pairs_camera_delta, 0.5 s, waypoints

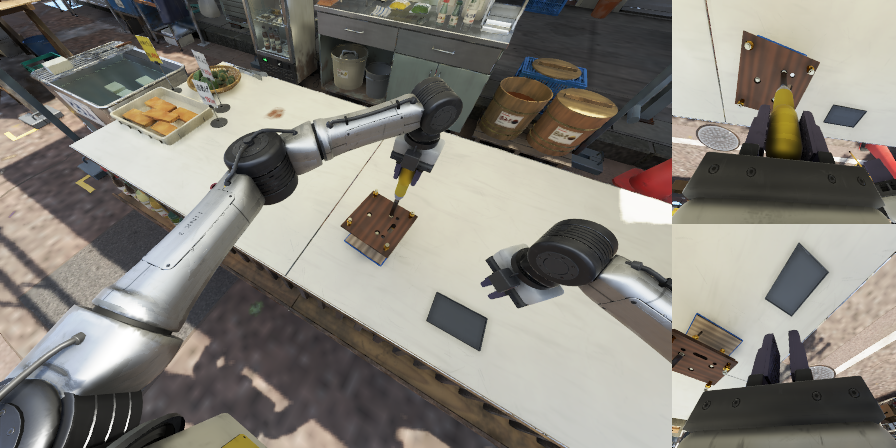R 331 131 463, 0 53 85, 26 82 -51, 15. L 177 -123 555, -1 53 85, 87 42 -25, 34. Base. Head 30 58. Camera 691, 0 -53 -85

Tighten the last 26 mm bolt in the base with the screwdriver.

R: position x=+0 y=+0 z=+0 | L: position x=+1 y=+6 z=+9 rotation rx=+0.0 ry=+0.1 rz=-0.1 grip=-34
